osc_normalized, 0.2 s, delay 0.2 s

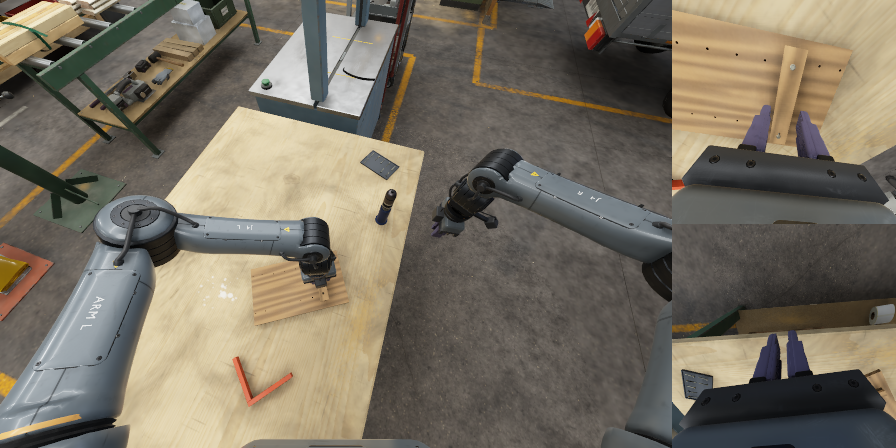R 512 -319 144, 1 -1 -100, -98 22 -1, 14. L 382 51 62, 1 1 -100, 23 -97 -1, 38. Base. Head 0 64. Camera 222 0 788, 44 0 -90, 0 -100 0

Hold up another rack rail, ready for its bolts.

[-0.082, 0.030, 0.001, 0.000, 0.000, 0.000, 0.70, -0.001, 0.004, 0.030, 0.000, 0.000, 0.000, 0.20, 0.000, 0.000, 0.000, 0.000, 0.000]
